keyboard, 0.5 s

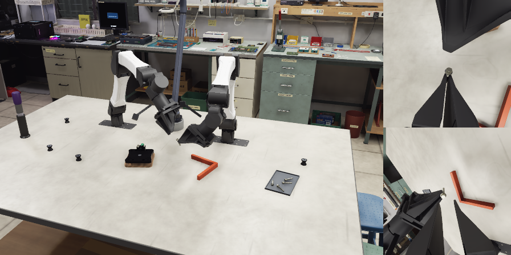R -91 599 1282, 55 72 -42, -50 69 53, 22. L -47 627 1254, -64 77 -4, 38 36 85, 4. Camera 777, 0 41 91, 100 1 0

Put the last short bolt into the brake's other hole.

R> d3 r4 s3 k1 L> w1 x3
